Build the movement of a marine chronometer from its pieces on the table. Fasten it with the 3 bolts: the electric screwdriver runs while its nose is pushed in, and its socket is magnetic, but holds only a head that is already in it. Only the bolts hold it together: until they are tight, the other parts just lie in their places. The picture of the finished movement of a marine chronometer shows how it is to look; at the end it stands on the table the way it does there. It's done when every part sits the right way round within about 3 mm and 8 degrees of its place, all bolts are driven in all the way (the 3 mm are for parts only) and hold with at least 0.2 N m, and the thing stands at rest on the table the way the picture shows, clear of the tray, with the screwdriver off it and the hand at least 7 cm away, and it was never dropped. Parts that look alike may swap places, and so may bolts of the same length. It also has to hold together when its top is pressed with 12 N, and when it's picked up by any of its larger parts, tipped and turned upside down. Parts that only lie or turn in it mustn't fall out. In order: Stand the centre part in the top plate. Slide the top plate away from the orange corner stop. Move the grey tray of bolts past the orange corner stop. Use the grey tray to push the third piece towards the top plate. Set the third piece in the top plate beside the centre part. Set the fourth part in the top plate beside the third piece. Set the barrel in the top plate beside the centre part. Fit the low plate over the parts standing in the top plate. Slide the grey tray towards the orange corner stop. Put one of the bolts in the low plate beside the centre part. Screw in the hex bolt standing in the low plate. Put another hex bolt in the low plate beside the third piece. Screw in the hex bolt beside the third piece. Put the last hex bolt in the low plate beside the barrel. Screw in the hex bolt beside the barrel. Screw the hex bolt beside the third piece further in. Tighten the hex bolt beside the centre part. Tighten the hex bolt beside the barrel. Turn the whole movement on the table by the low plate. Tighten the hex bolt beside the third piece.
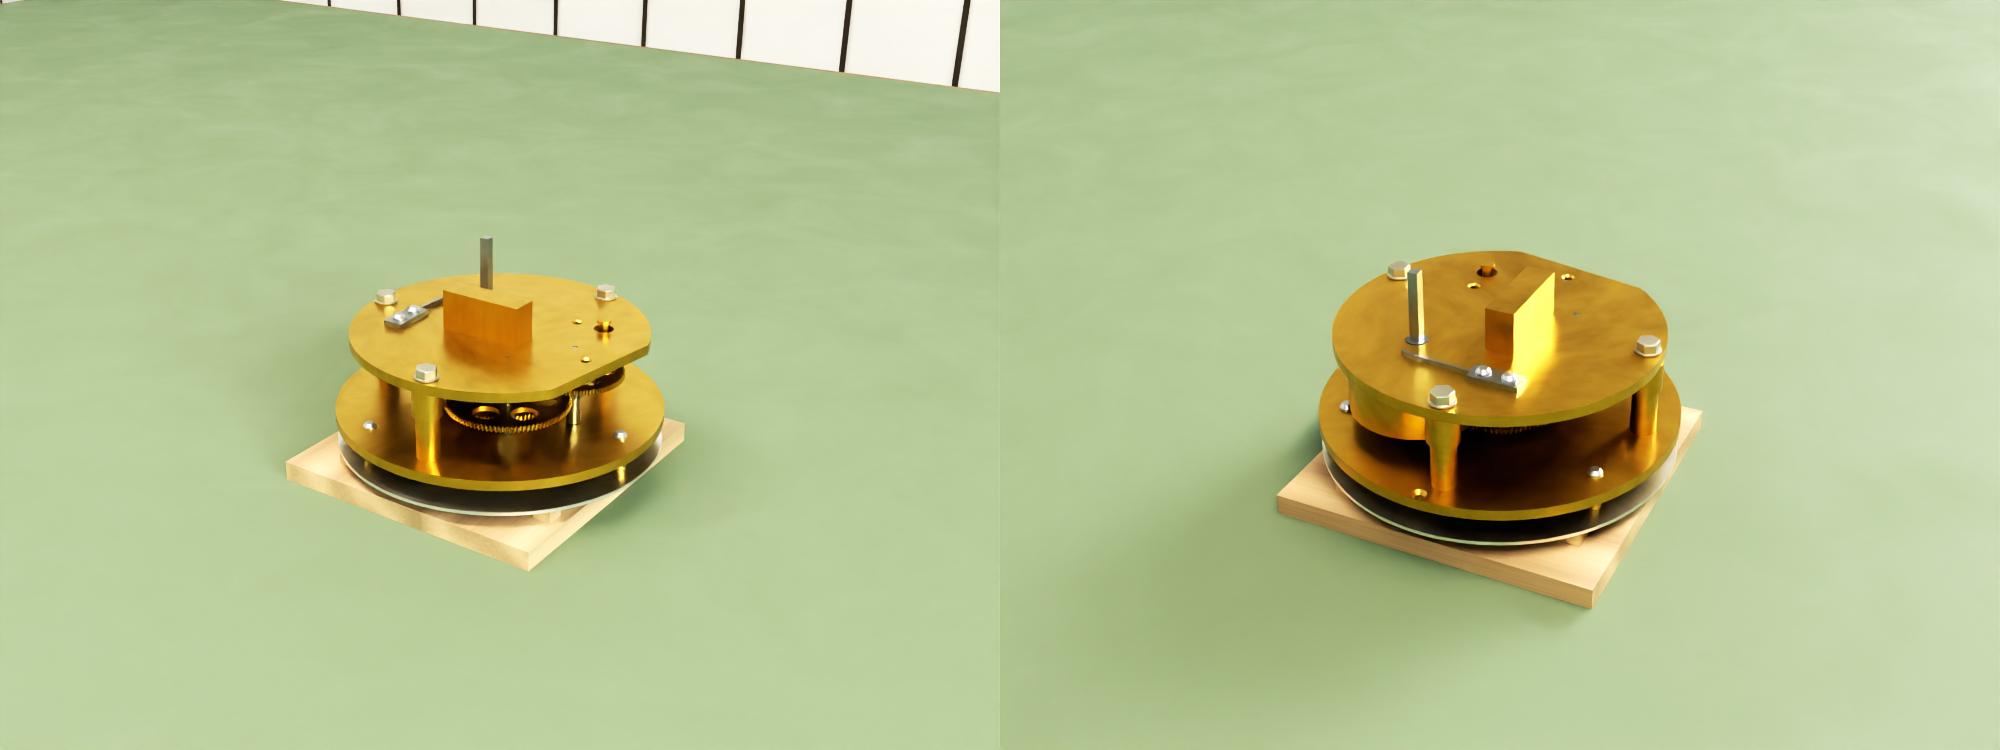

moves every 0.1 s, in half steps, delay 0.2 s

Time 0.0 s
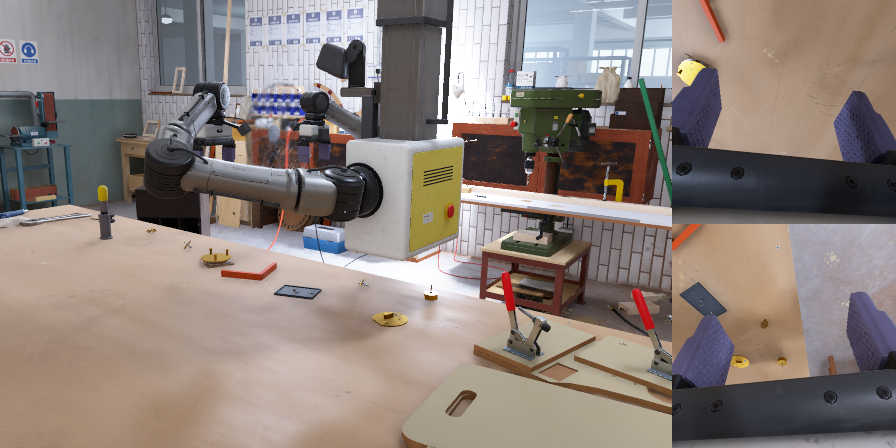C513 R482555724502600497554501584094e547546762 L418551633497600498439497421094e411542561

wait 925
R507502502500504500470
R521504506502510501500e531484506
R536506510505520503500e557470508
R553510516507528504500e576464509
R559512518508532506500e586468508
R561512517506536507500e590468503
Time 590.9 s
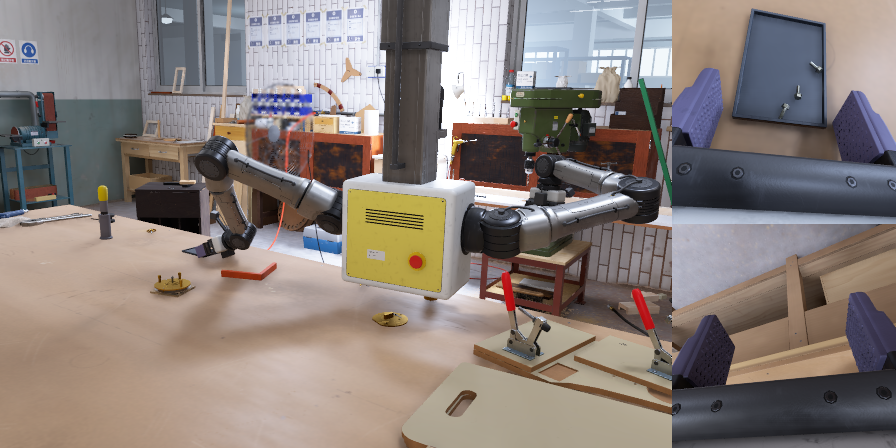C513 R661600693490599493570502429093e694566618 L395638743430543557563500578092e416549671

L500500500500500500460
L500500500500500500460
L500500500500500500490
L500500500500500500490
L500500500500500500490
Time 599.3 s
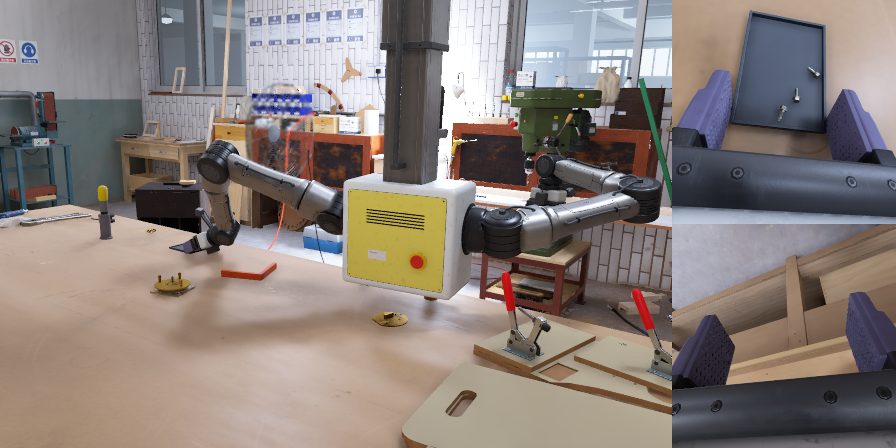C513 R662600693491599493570501429093e694566618 L380638755430544557563500578078e415552678

L475498517
L478500518
L478498518
L475498520
L475498520
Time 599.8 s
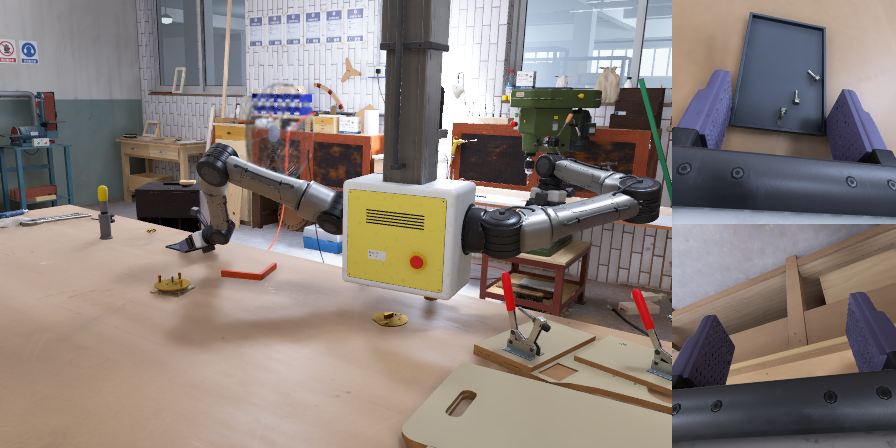C513 R662600693490599493570501429093e694566618 L375638758430544557563500578078e415554679

L478498518
L495498503
L500498500500500500500
hold
hold
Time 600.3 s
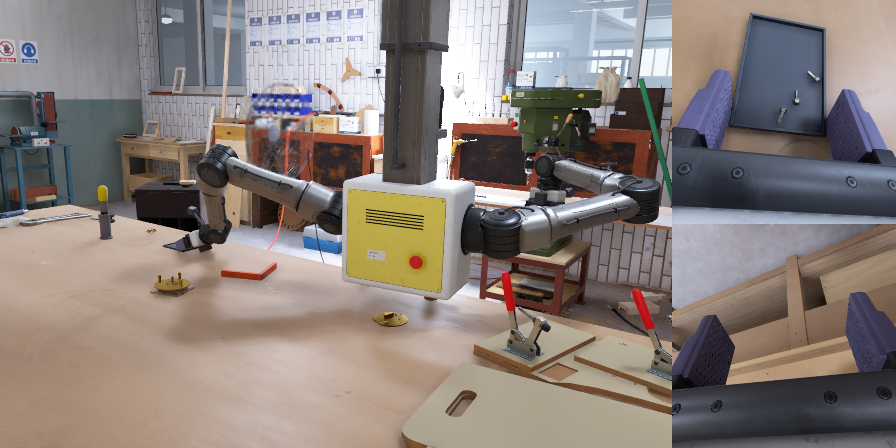C513 R662600693490599493570502429093e694566618 L372638761430543557563500578078e415555681

hold
hold
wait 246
L498496501
L498494501
L498492501
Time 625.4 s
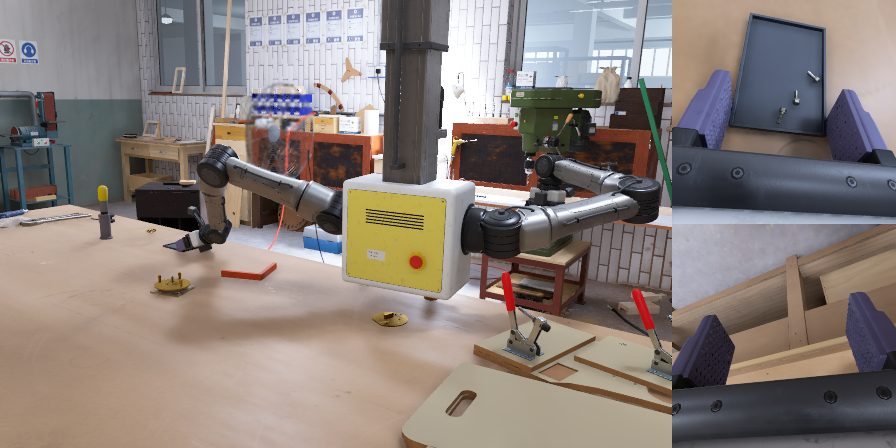C513 R661600693490599493570502429093e694566618 L372638761430543557563500578078e415555681

L498490501
L498490501
L500490500
hold
L500492500
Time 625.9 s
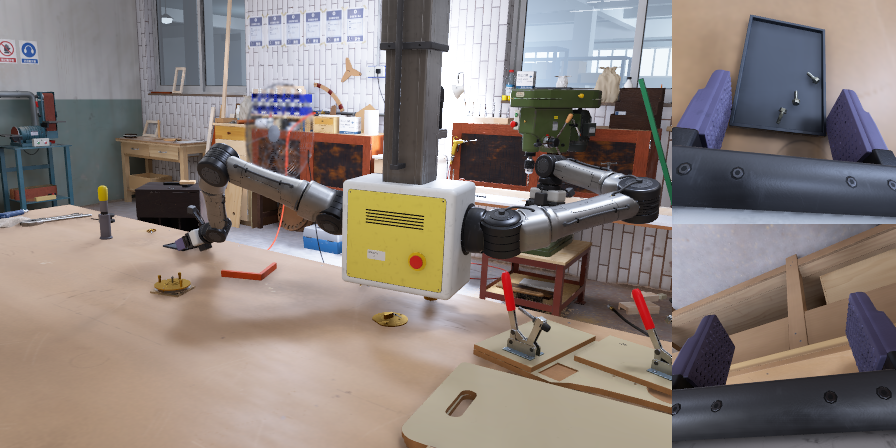C513 R662600693490599493570502429093e694566618 L372637761431544557563500578078e415555680

hold
hold
hold
hold
hold
hold
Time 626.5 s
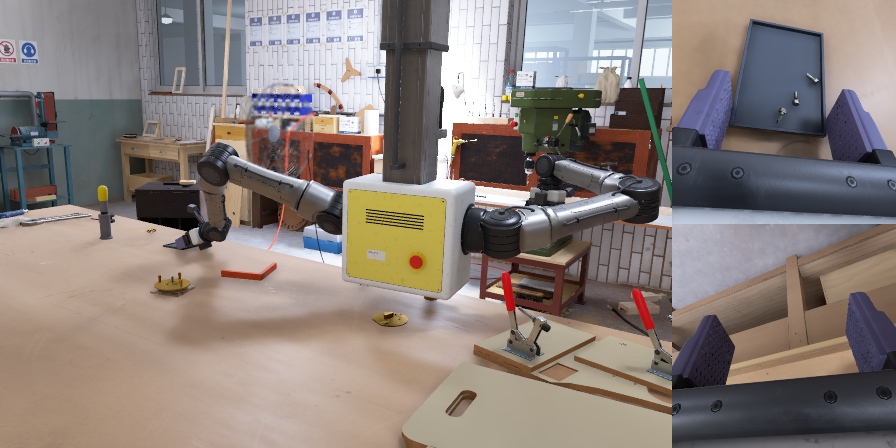C513 R662600693490599493570502429093e694566618 L372636761430544557563500578078e415554680

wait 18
L497496502
L493494505
L490494510
L488496511
L488496511
L489496508
L489496508
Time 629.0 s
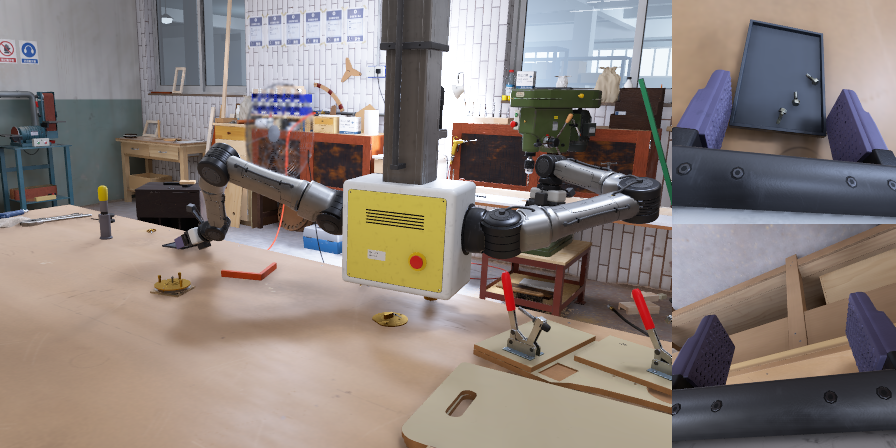C513 R662600693490599493570502429093e694566618 L371636762430544557563500578078e415554681

L487498509
L487498509
L487498509
L490498510
L490498510
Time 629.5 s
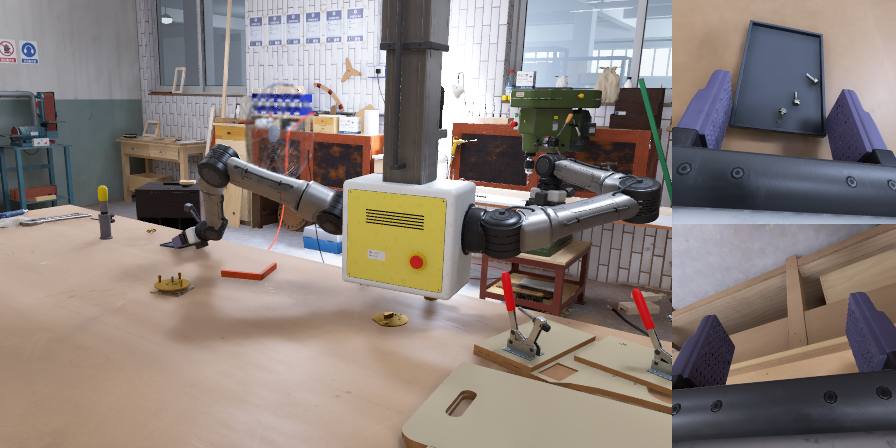C513 R662600693490599493570502429093e694566618 L368636764430543557563500577078e415556682

L490498510
L489496508
L489494508
L490494510501500502500
L490496510
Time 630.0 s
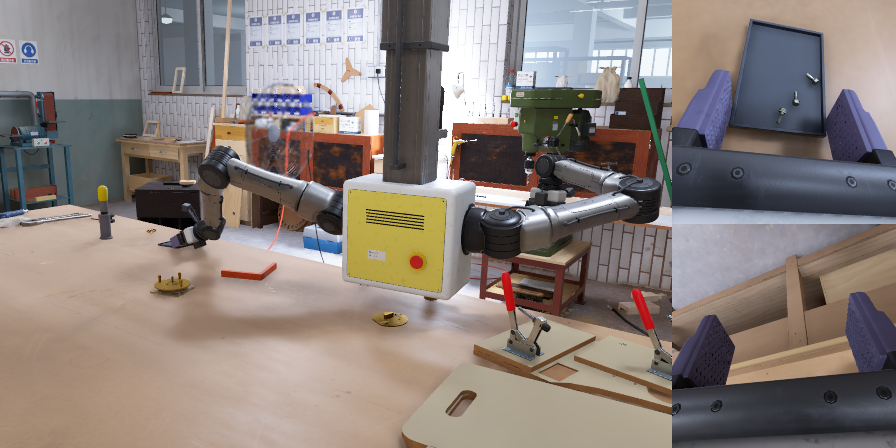C513 R662600693490599493570502429093e694566618 L366636766430544557563500578078e415557684

L490496510
L489496508
L489496508
L489496508
L489496508
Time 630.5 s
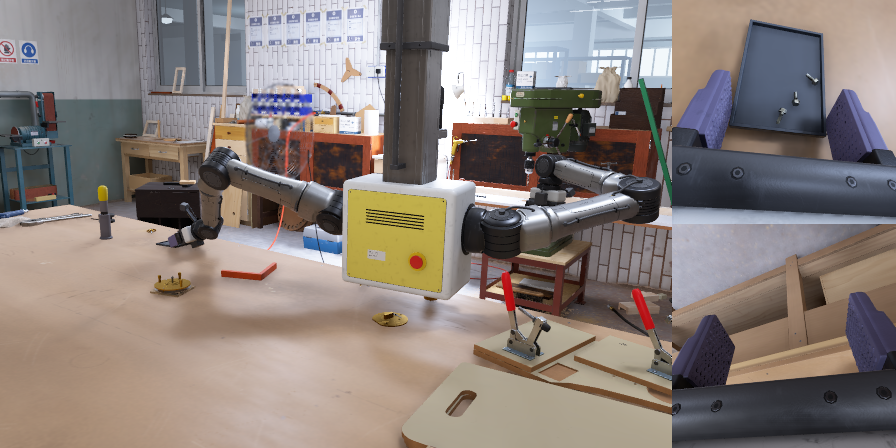C513 R662600693490599493570502429093e694566618 L364636767430544557563500578078e415558685

L489496508
L489496508
L488496511
L490496510
L490496510
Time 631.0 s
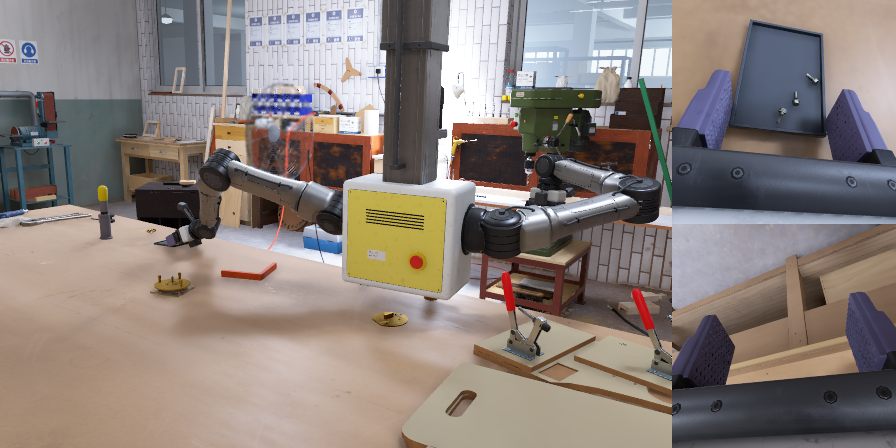C513 R662600693490599493570502429093e694566618 L361636769430544557563500577078e415559687

L489496508
L487498509
L487498509
L489498508
L489498508
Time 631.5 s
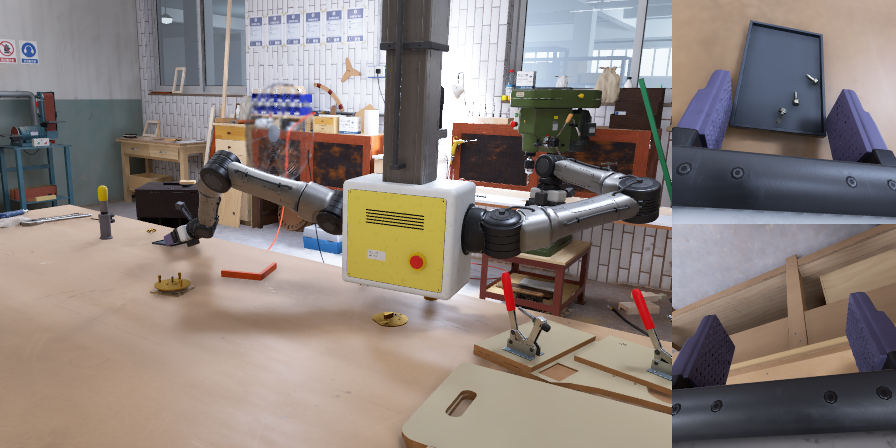C513 R662600693490599493570502429093e694566618 L359636771430543557563500578078e416560689

L487496509
L487496509
L489496508501500502500
L490496510
L490496510
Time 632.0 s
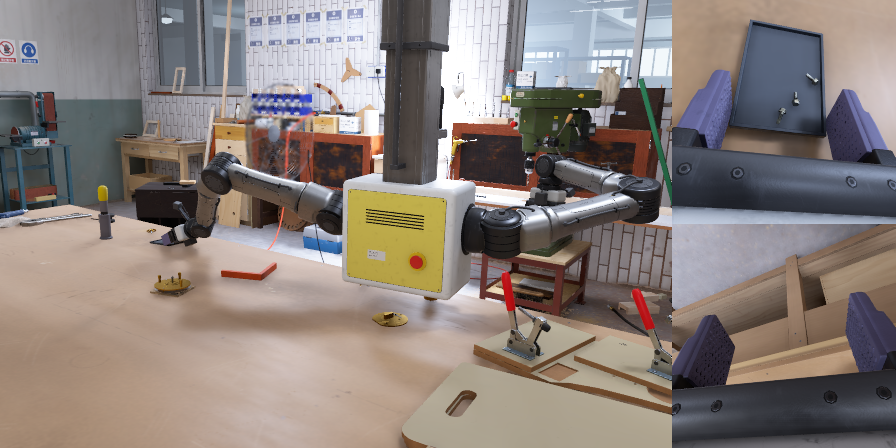C513 R662600693490599493570502429093e694566618 L356636773430543557563500577078e416562690

L490496510
L488496511
L488498511
L489498508
L490498507
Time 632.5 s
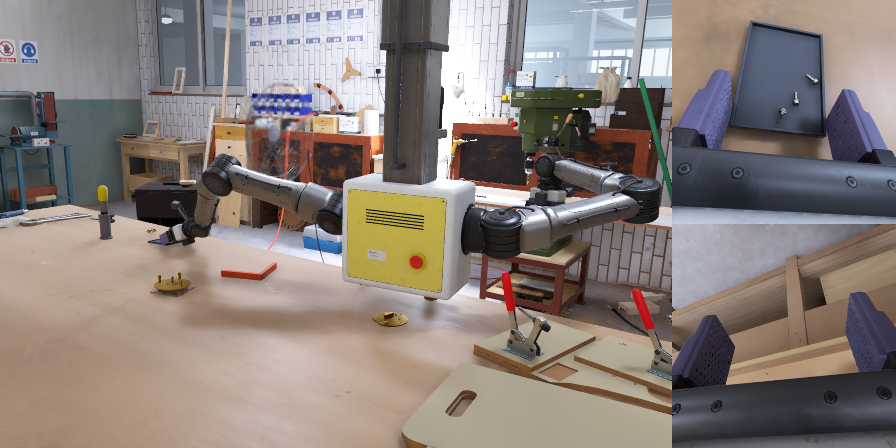C513 R662600693490599493570502429093e694566618 L354636775430543557563500578078e416564692

L489498508
L487496509
L487496509
L487498509
L489498508
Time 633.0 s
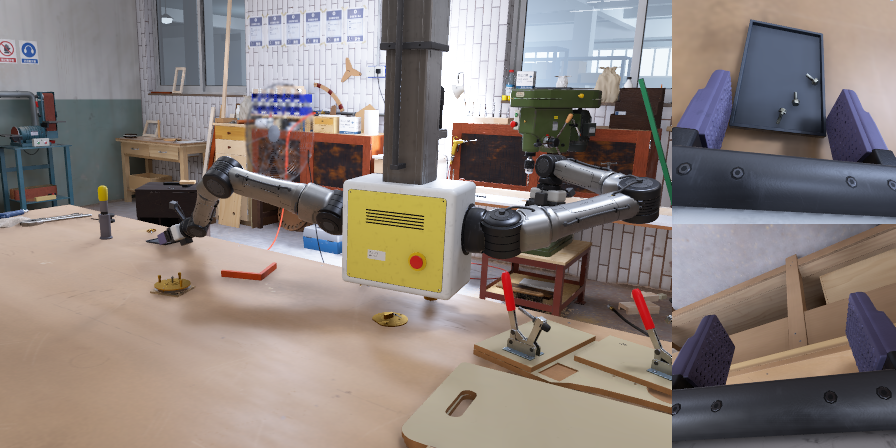C513 R662600693490599493570502429093e694566618 L351636777430543557563500577078e416566694

L490498510
L490498510
L488496511
L489496508
L487496509
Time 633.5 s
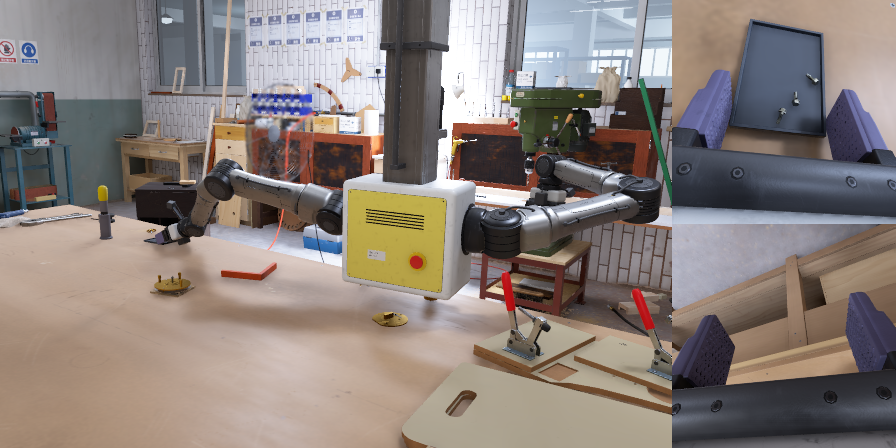C513 R662600693490599493570502429093e694566618 L349636779430543557563500577078e416568696

L487496509
L487496509
L489496508
L489496508
L488496511501500502500
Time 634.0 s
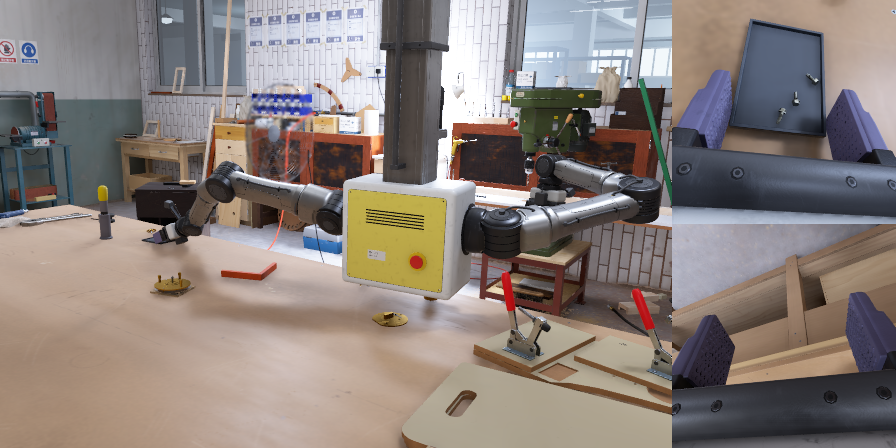C513 R662600693490599493570502429093e694566618 L347636781430543557563500577078e417570698

L488496511
L490496510
L489496508
L487496509
L487496509
